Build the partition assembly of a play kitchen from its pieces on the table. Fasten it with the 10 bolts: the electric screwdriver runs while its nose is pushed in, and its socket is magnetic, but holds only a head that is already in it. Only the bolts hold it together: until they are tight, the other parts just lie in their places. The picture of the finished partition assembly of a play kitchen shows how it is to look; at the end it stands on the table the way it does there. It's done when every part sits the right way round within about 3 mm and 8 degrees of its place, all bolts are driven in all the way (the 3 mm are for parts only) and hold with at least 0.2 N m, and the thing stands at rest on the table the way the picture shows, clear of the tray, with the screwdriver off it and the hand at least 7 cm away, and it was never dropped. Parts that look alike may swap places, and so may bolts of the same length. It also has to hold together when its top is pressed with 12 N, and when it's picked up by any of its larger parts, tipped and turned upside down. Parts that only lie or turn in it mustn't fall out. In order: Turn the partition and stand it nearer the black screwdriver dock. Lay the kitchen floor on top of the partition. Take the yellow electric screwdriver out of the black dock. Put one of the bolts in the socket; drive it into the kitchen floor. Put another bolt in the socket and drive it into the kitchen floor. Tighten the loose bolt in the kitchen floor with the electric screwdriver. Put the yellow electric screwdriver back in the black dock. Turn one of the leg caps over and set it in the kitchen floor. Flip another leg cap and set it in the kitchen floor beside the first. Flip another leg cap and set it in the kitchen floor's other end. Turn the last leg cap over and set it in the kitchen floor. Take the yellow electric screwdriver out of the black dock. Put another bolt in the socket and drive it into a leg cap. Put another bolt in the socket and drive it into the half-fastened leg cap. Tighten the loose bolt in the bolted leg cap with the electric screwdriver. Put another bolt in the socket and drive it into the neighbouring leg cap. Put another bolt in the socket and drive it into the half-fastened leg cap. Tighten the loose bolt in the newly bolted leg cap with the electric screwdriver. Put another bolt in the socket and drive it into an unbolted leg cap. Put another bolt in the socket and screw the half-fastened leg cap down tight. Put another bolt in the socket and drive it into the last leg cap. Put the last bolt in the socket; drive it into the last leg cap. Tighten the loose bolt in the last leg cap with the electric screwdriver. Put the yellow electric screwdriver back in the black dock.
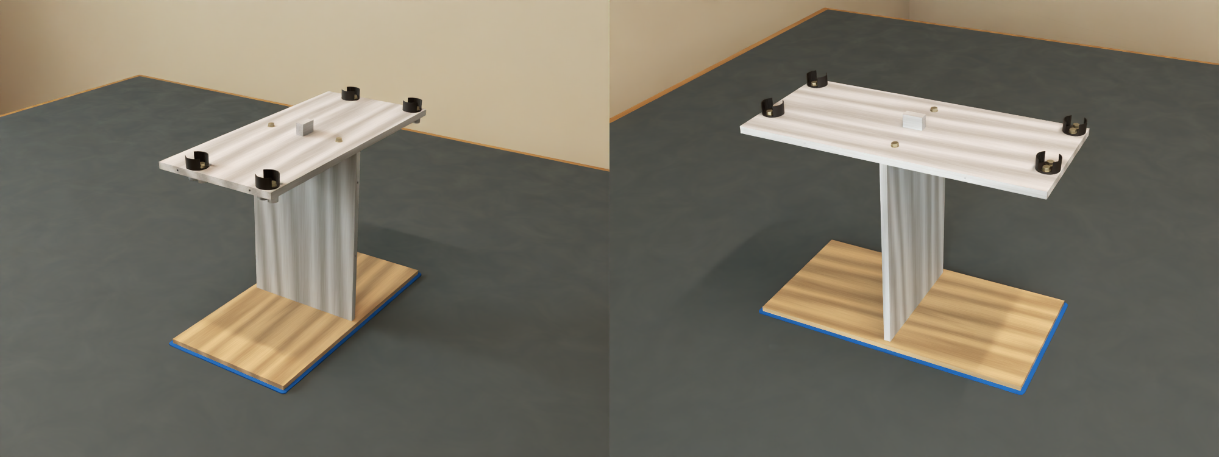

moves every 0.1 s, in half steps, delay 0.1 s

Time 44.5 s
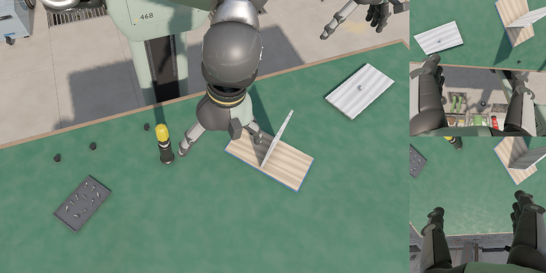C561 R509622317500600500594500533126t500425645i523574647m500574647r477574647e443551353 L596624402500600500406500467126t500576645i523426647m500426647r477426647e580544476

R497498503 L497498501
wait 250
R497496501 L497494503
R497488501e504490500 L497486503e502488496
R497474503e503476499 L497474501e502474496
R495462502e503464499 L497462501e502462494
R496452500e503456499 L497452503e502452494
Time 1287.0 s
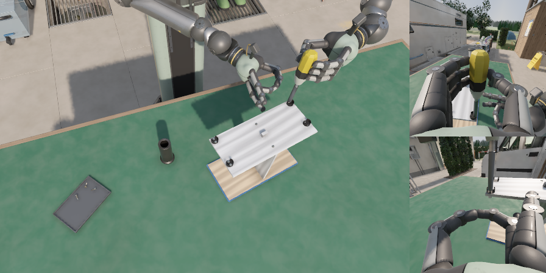C561 R558669389575514436435500424000t500492628i523589640m500504630r477578645e436648470 L565629374417499444444501583027t500524645i523479646m500480646r477480647e629584483

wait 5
L497498501
L497494501
L497492501
hold
L497496503
L497500503
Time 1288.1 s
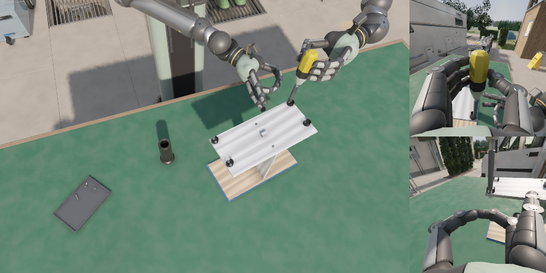C561 R558669388575514436435500424000t500492628i523589640m500504630r477578645e436648470 L565628374417499444444500583027t500524645i523479646m500480646r477480647e629584483

L497502503
L497502501
L497502501
hold
hold
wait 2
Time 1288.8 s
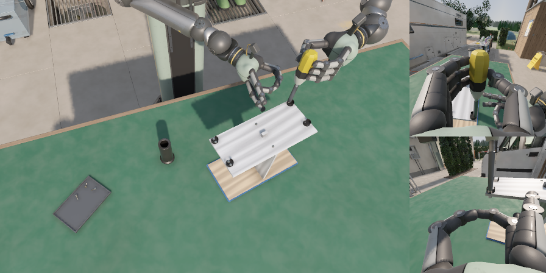C561 R558669389575514436435500424000t500492628i523589640m500504630r477578645e436648470 L565629374417499444444501583027t500524645i523479646m500480646r477480647e629584483

hold
Lr500514495
hold
hold
hold
hold
hold
hold
hold
hold
Li500514495
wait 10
L497500501
L497496501
L497492501
hold
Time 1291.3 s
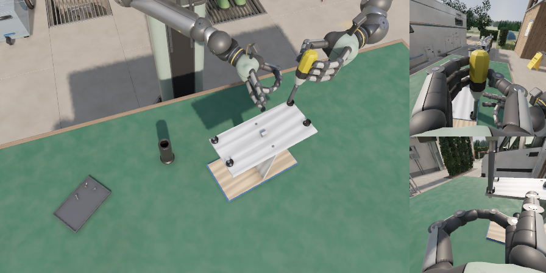C561 R558669389575514436435500424000t500492628i523589640m500504630r477578645e436648470 L565628374417499444444500583027t500524645i523479646m500480646r477480647e629584483

L497494501
L497498501
L497500501
L497502503
L497502503
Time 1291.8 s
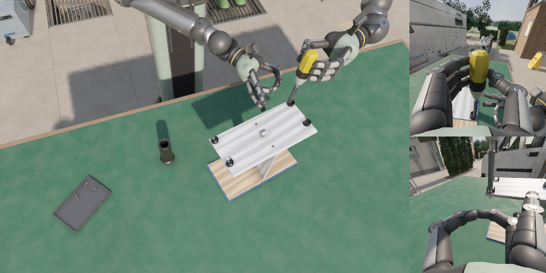C561 R558669389575514436435500424000t500492628i523589640m500504630r477578645e436648470 L565628374417499444444501583027t500524645i523479646m500480646r477480647e629584483

L497502501
hold
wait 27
L497496503
L497492503
hold
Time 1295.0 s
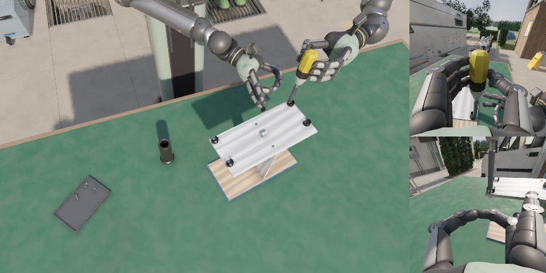C561 R558669389575514436435500424000t500492628i523589640m500504630r477578645e436648470 L565628374417499444444500583027t500524645i523479646m500480646r477480647e629584483

hold
L497498503
L497500503
L497502501
L496502500
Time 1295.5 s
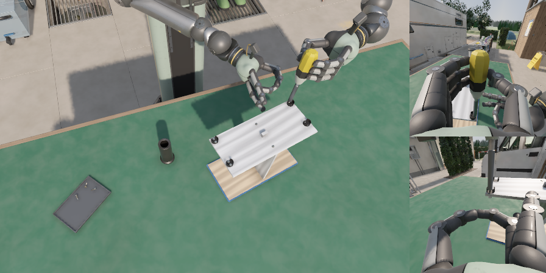C561 R558669389575514436435500424000t500492628i523589640m500504630r477578645e436648470 L565628374417499444444501583027t500524645i523479646m500480646r477480647e629584483

hold
hold
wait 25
L498498504
L497494503
L497492501i500513496
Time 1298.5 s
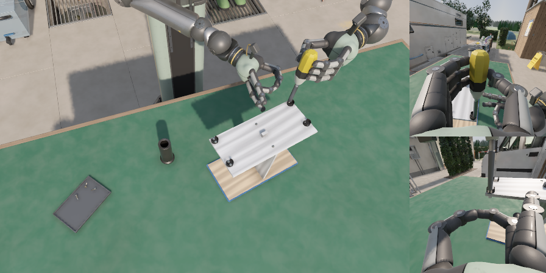C561 R558669389575514436435500424000t500492628i523589640m500504630r477578645e436648470 L565628374417499444444501583027t500524645i523480646m500480646r477480647e629584483

hold
L496496500
hold
L497502501
L497504501
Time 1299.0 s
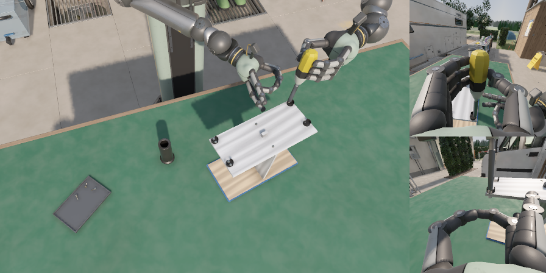C561 R558669389575514436435500424000t500492628i523589640m500504630r477578645e436648470 L565628374417499444444500583027t500524645i523479646m500480646r477480647e629584483

hold
L497500503
hold
hold
hold
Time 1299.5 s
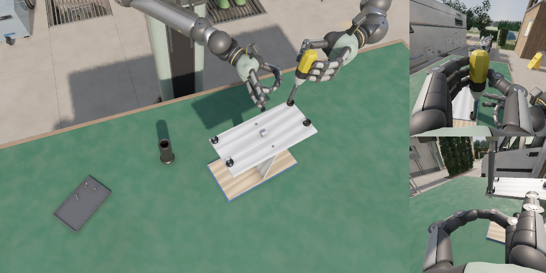C561 R558669389575514436435500424000t500492628i523589640m500504630r477578645e436648470 L565629374417499444444501583027t500524645i523479646m500480646r477480647e629584483

hold
hold
hold
hold
hold
hold
L497500501
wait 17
L497506501
L497510501
L497510501
Li500514495
hold
hold
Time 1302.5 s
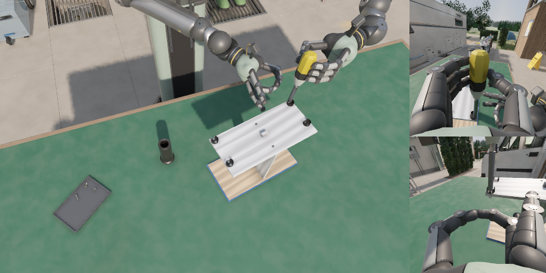C561 R558669389575514436435500424000t500492628i523589640m500504630r477578645e436648470 L565630374417498444444501583027t500524645i523479646m500480646r477480647e629585482

hold
hold
hold
hold
hold
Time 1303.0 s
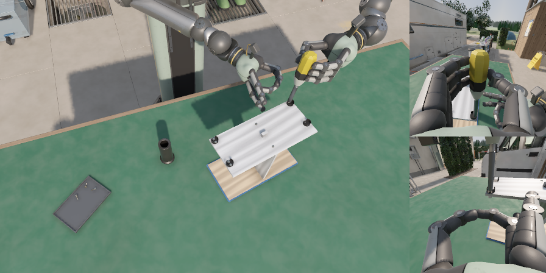C561 R558669389575514436435500424000t500492628i523589640m500504630r477578645e436648469 L565630374417498444444501583027t500524645i523479646m500480646r477480647e629585482

hold
hold
hold
hold
hold
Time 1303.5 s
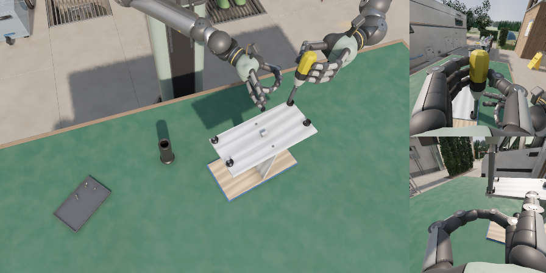C561 R558669389575514436435500424000t500492628i523589640m500504630r477578645e436648469 L565630374417498444444501583027t500524645i523479646m500480646r477480647e629585482

hold
hold
hold
hold
hold
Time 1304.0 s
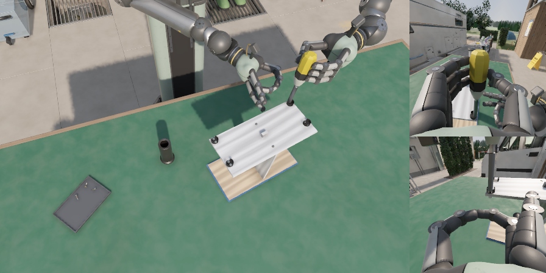C561 R558669389575514436435500424000t500492628i523589640m500504630r477578645e436648469 L565630374417498444444501583027t500524645i523479646m500480646r477480647e629585482

hold
hold
hold
hold
hold
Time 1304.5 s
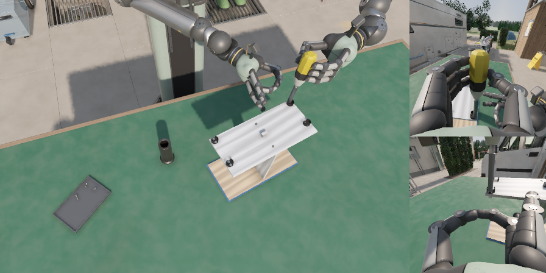C561 R558669389575514436435500424000t500492628i523589640m500504630r477578645e436648469 L565630374417499444444501583027t500524645i523479646m500480646r477480647e629585482

hold
hold
hold
hold
hold
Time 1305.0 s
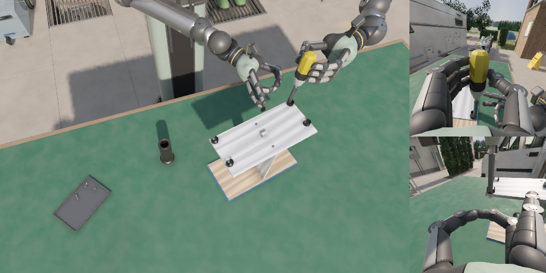C561 R558669389575514436435500424000t500492628i523589640m500504630r477578645e436648470 L565630374417499444444501583027t500524645i523479646m500480646r477480647e629585482

hold
hold
hold
hold
hold
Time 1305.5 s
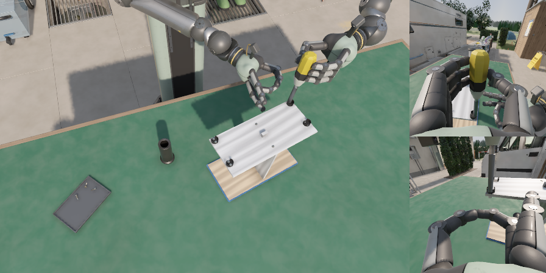C561 R558669389575514436435500424000t500492628i523589640m500504630r477578645e436648470 L565630374417499444444501583027t500524645i523479646m500480646r477480647e629585482

hold
hold
hold
hold
hold
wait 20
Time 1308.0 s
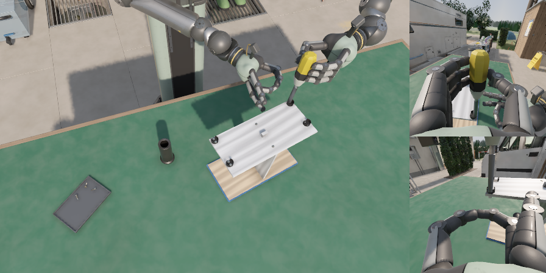C561 R558669389575514436435500424000t500492628i523589640m500504630r477578645e436648470 L565630374417499444444501583027t500524645i523479646m500480646r477480647e629585482

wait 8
R497498503i500501499m500493496r500501499
R493496506t500500499i500505497m500498498r500510495 L500502500502500501500
R483496508497498501500t500496500i500512491m500505500r500517490 L502500496505500502500
R470502509496494505500t500494500m500508500r500523485 L504500491508500506500
R454510506490490507500i500510492r500516489 L507500484514500508500e500500485
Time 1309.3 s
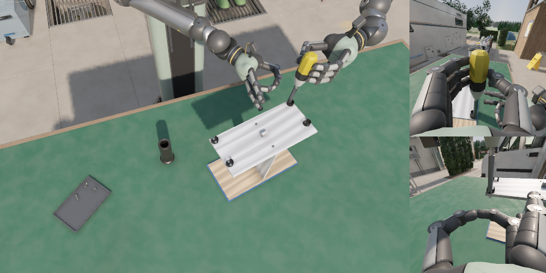C561 R556669389576513436435499424000t500490628i523593637m500505630r477586641e435648470 L565630374417499444444499583027t500524645i523479646m500480646r477480647e629585482

R436518501484484511500r500509493e418508464 L511502474521500511500
R423526497479476517500r500503497 L514504469525500513500
R411534494475470522500 L515508465529500515500
R410534491473470521500r500503497 L515510465529500515500
R415532489473472521500r500504496 L515510470527500514500e491536490
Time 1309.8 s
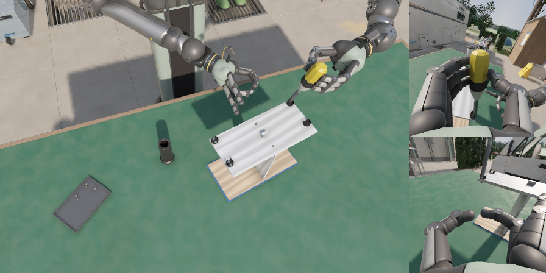C561 R539675390584515448452479415009t500486628i523603629m500512630r477599632e411648460 L569631366417500444446477581027t500524645i523479646m500480646r477480647e629587477

R420526489476472520500t500500501r500504496 L513510475523500512500e487550501
R413526488475470522500r500504496 L512506483518498510500e487542501
R404524484473468523500 L507498488512498507500
R399524482472466525500r500504496 L500490496504500502500e496512500
R401522483471464527500 L494480504495500498500
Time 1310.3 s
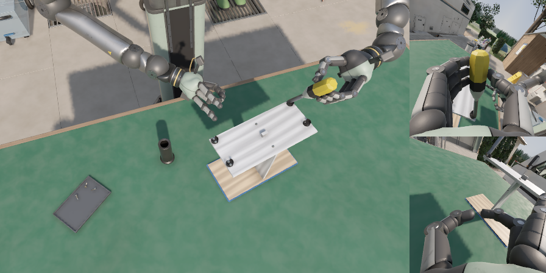C561 R515683386592524468484450415009t500486629i523603629m500512630r477599632e384640441 L573633360417502444449456574027t500524645i523479646m500480646r477480647e626596475

R401518483469464526500 L489472510488500493500
R398514484469466526500 L483470514484500491500
R399512482469466526500 L465472511486502492500
R401510483469464526500r500504496 L448480508490502493500
R402508479471464527500 L429488502492502494500
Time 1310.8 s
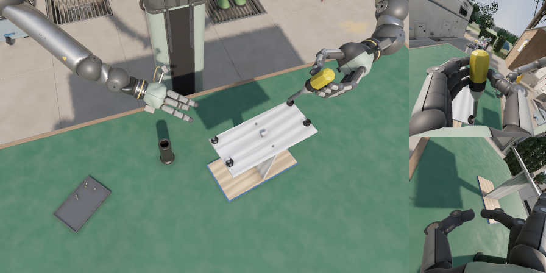C561 R487688382590541490525429434009t500486629i523603629m500512630r477599632e365620422 L569627362417502444447466578027t500524645i523479646m500480646r477480647e627595478

R403506477471466527500 L414498497494502493500
R404504475469466526500r500504496 L405504493
R405504474472466525500 L404508491497502497500e489528465
R408508466474466526500 L404512491500502496500
R411510459474466526500r500504496 L404514489500500496500
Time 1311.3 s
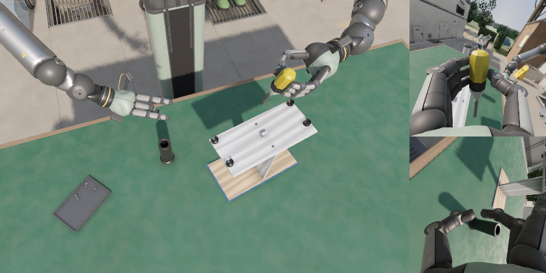C561 R460691375579562503559426470009t500486629i523603629m500512630r477598633e356599409 L546628360416503445447472580027t500524645i523480646m500480646r477480647e625600473

R418510453475468526500 L407518488498498495500
R421512446479470528500 L407520488
R425514437482472527500r500504496 L408520486498500495500
R433516434484472528500 L410520482498498495500e467540446
R438516427485474529500 L408520481498498495500
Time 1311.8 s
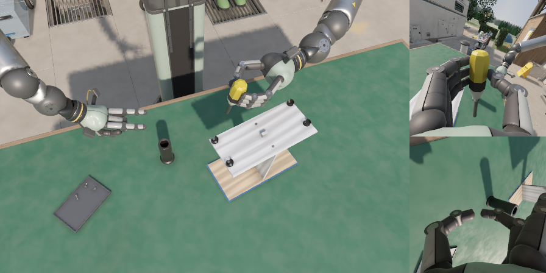C561 R437694361559580508580440506009t500486629i523603629m500512630r477598633e356592402 L520633356417507445445476580027t500524645i523480646m500480646r477480647e618612461

R444518423485476529500r500504496 L410522482498498495500
R449518423487476529500 L411522485498498495500
R450518424489476530500 L410522487498498495500
R454518421489476530500r500504496 L407522488498498495500e443536451
R456520420489476530500 L410524487498496495500
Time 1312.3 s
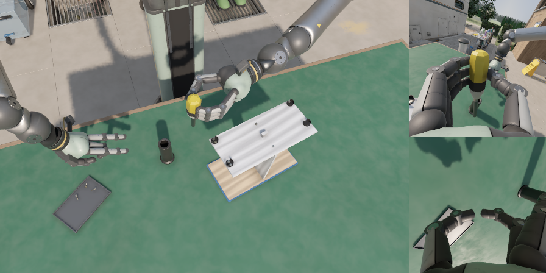C561 R420700339534594509588465533009t500486629i523603629m500512630r477598633e365601392 L494640350418509444443480580027t500524645i523480646m500480646r477480647e605624447

R457522422489478530500 L414522487496496494500
R461522429490480528500 L418524488499498493500
R469522441492482523500r500504496 L433520488498498495500e446518463
R477522457493488516500 L451516492
R487518475494494513500 L473512497
